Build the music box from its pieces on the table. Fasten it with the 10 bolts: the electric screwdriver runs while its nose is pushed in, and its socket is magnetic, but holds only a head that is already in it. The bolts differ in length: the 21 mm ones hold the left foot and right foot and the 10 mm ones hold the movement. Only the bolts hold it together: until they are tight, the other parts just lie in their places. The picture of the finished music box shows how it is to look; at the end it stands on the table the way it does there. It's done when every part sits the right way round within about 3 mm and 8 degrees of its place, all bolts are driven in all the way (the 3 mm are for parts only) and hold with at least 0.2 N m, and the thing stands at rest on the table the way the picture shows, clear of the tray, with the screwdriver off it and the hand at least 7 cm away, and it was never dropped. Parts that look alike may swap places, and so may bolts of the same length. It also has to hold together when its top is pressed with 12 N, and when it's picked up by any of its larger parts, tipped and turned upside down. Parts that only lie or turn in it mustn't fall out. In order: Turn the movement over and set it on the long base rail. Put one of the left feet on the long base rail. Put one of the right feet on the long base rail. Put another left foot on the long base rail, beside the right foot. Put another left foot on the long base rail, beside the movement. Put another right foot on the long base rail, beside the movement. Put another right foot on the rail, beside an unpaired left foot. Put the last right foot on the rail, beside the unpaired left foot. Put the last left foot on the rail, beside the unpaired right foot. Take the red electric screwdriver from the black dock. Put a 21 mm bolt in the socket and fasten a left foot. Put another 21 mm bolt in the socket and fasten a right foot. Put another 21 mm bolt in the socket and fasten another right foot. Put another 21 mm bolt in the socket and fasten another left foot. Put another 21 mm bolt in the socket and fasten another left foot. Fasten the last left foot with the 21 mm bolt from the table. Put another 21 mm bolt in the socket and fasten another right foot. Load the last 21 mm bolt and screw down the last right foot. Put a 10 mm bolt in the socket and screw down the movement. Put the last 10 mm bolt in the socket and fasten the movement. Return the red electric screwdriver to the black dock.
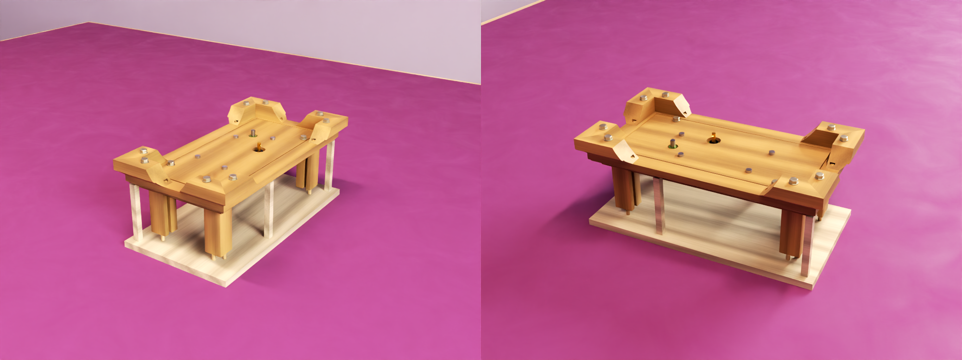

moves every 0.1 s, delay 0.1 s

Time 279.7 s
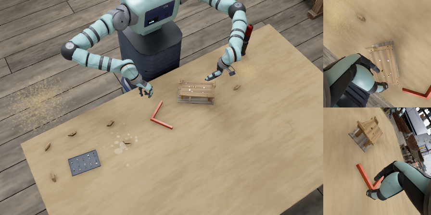C559 R480846475490598483596505474017t513519605i513560606m505537562e392783503 L564828490422554469464420452018t512482605i513439605m506463562e603781566

R455499477492507502500
R455500478492507502500
R455503478492507503500
R455506477491507503500
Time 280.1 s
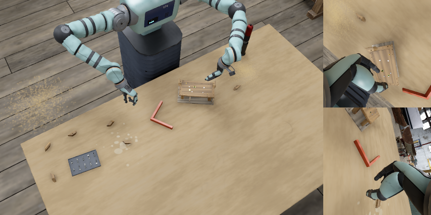C559 R460846464484595473593505464018t512518605i513561606m505537562e389765512 L564828490421554469464420452018t512482605i513439605m506463562e602781566

R456510478490508503500
R462518482490508503500
R471525486490508503500
R484524493493505502500
